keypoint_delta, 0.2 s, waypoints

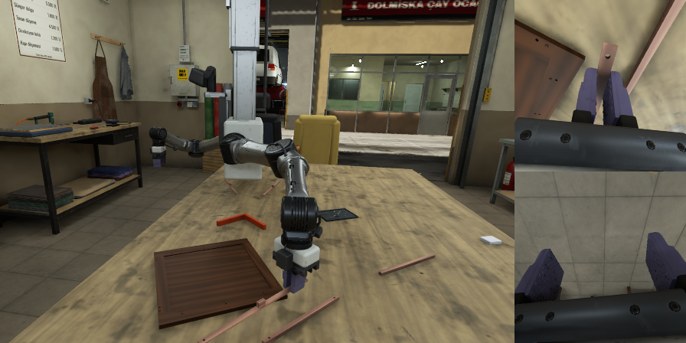R -554 393 1667, 0 100 0, 2 0 -100, 94. L 94 418 597, 0 100 1, 66 1 -75, 12. Base. Camera 1235, 1 25 97, 100 -2 0

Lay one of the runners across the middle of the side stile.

R500501500 L454496486479501496521501503 B500500500
